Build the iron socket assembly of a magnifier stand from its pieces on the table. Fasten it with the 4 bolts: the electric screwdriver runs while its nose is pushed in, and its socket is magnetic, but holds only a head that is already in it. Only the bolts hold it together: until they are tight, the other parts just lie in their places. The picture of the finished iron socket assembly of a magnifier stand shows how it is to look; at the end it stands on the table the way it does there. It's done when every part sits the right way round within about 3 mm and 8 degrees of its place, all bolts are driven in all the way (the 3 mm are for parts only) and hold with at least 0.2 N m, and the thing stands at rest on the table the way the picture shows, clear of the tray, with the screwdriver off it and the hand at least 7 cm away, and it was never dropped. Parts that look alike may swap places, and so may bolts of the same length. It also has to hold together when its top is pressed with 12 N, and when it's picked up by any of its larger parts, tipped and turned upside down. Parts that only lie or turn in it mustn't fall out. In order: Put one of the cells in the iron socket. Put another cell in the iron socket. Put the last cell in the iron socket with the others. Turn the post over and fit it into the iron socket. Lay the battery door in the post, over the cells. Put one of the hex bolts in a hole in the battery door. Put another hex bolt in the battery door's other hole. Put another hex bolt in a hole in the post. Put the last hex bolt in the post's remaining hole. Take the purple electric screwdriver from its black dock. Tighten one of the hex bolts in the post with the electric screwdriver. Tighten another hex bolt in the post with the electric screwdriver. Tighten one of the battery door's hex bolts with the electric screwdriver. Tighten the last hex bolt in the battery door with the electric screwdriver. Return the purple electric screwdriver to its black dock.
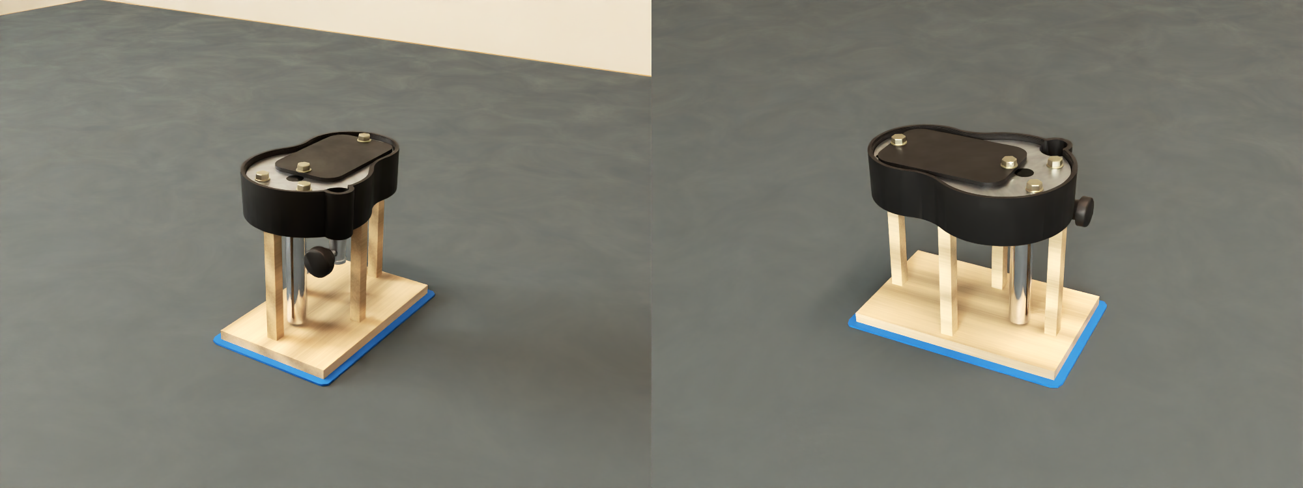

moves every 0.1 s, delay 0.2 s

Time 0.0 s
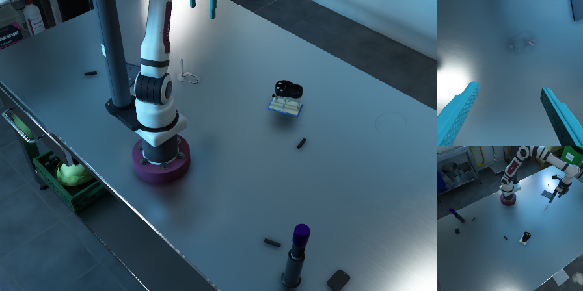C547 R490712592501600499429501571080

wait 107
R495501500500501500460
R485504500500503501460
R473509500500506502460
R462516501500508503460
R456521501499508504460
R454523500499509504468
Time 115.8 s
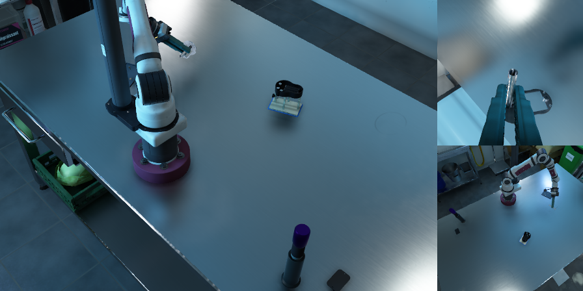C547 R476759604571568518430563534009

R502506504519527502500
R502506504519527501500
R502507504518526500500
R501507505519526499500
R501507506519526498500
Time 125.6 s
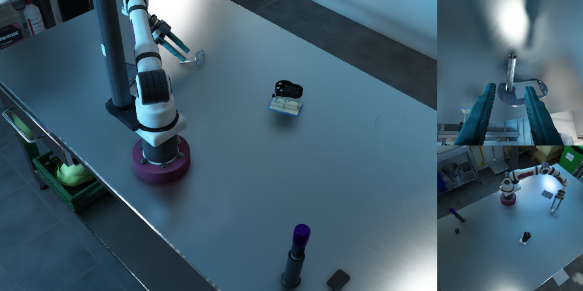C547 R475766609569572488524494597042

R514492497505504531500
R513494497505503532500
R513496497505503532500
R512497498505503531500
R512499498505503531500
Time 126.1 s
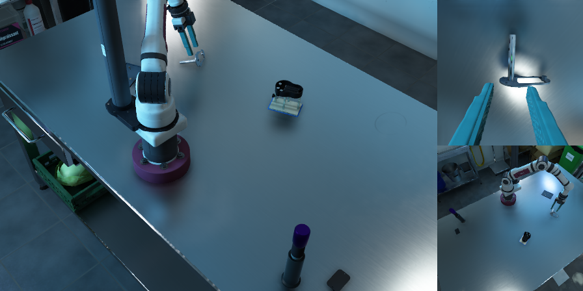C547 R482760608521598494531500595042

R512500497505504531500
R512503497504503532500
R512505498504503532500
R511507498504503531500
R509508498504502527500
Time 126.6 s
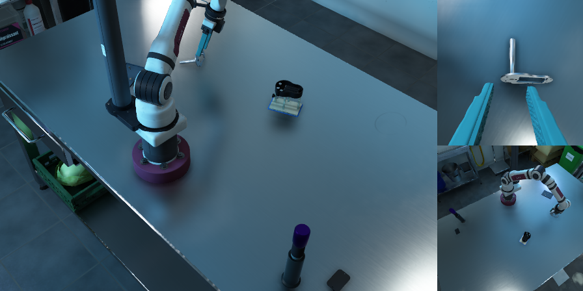C547 R488761606464593501533511594042

R502512499503501519500
R495513500502501510500
R495508500500501504500
R498503500500500501500
hold
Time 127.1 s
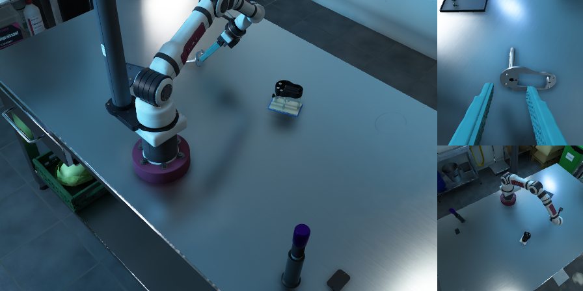C547 R490766606434575507531519593042

hold
hold
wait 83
R497503501
R490512501
R485518500501500500500
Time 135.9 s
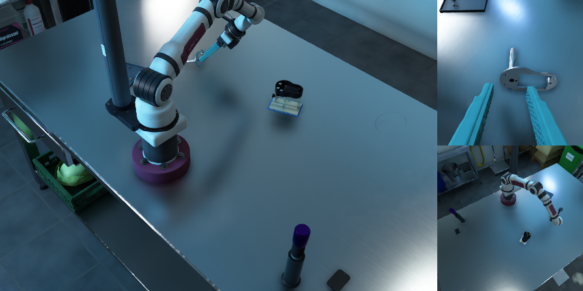C547 R490766606434575507531519593042

R488514500
hold
hold
hold
R500500500
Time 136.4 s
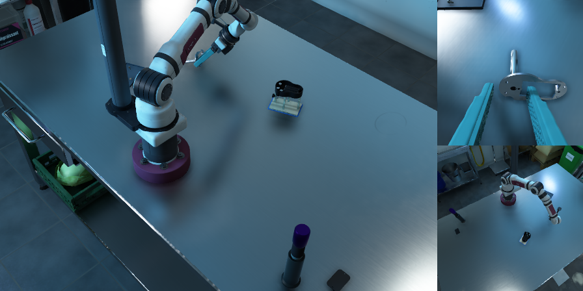C547 R485772606434575507531518593042

R500500500500500500460
R500500500500500500460
R500500500500500500460
R500500500500500500469
hold
R500495500
R500488501
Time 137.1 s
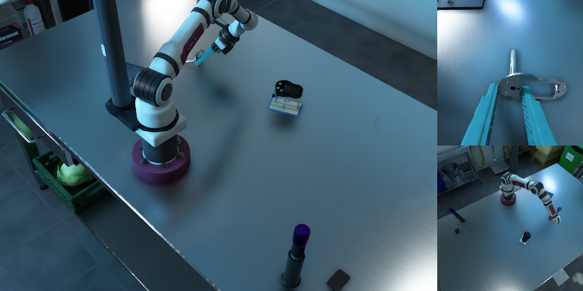C547 R485772606434575507531518593029

R500485500
R500486500
R500491500
R500496500
hold
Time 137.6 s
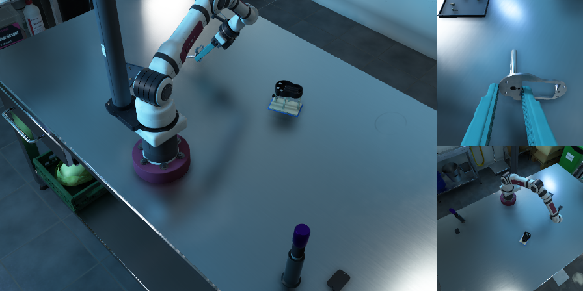C547 R485766606434575507531518593029

hold
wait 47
R501499499499500500500
R506493496495502499500
R513486491490506497500
R522484483484511494500
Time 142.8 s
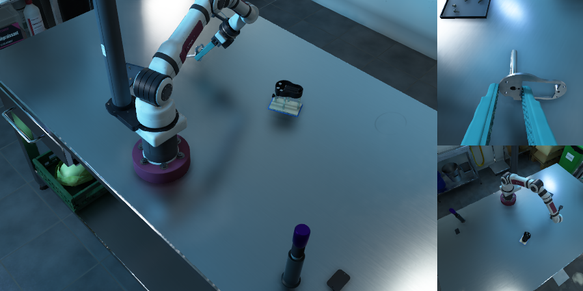C547 R485765605434575506531519593029

R530485476479514491500
R536485473476516489500
R538484472476517488500
R536483474477518488500
R534484475478519487500
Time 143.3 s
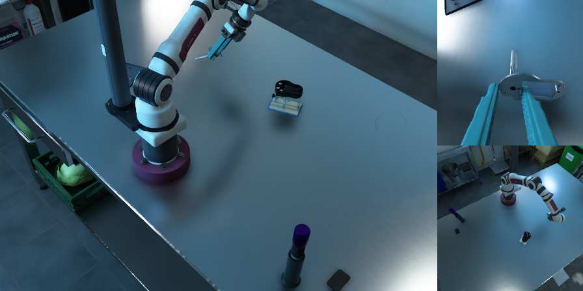C547 R500757595446584494556541572029

R534484475479519486500
R534485473479519485500
R534486473480519484500
R533486473481519483500
R534484473482519482500
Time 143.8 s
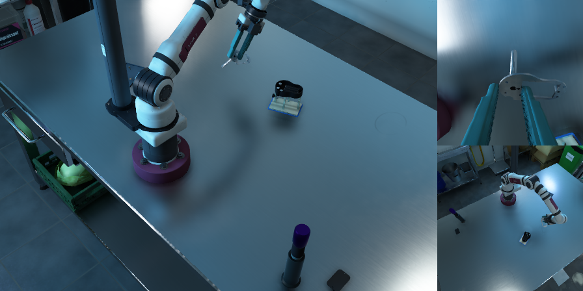C547 R518749581463590477585543531029

R535483473483519481500
R536483474484519480500
R537484474484519480500
R535486474485519480500
R532488475487517479500
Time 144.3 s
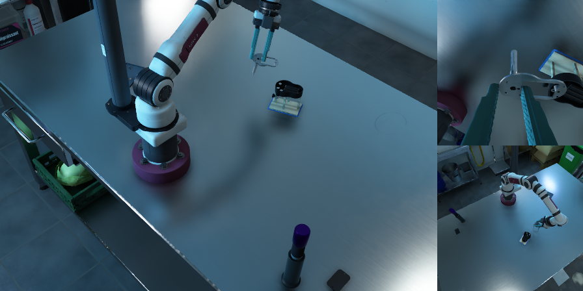C547 R537740568482590460598514488029

R526496480490513483500
R519505486493509488500
R511513492496505493500
R505517497
R501512500
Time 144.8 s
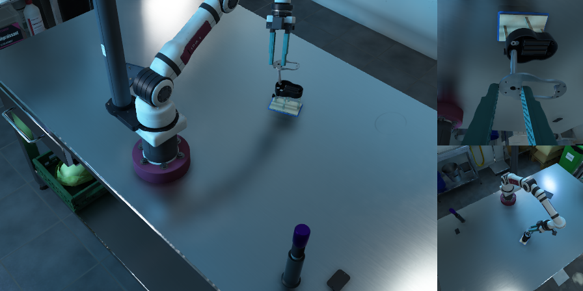C547 R550738557496585447592483464029

hold
hold
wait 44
R501501500
R503502499
R503502499
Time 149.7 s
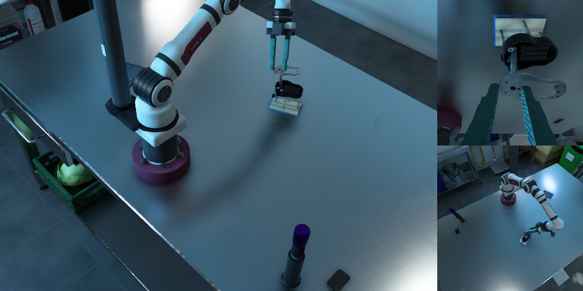C547 R551742557496585447591481464029

hold
hold
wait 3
R500501500
R500503500
R499503500
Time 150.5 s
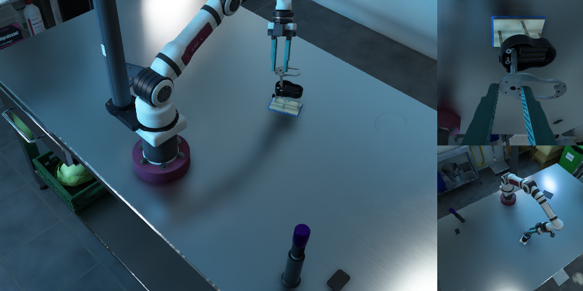C547 R551743557496585447591481464029

hold
R499501500
R498501501
R499500501501500501500
R501500500501500503500
